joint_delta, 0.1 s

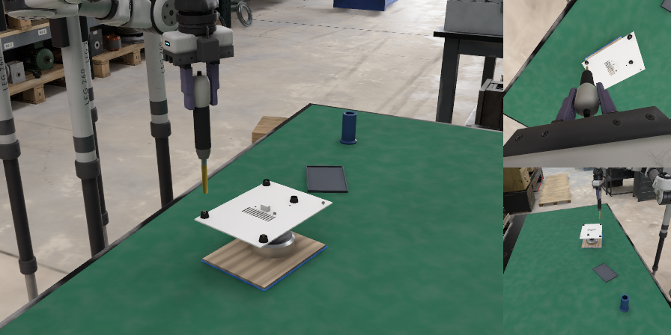R joints 99 102 -78 105 -75 98 -142, 574 -335 330, 0 0 -100, 50 86 0, 35. Torso joints 687. Base. Camera 1153 -1236 670, -43 81 -40, 88 47 -1

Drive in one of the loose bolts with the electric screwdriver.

R501500501500500500499490
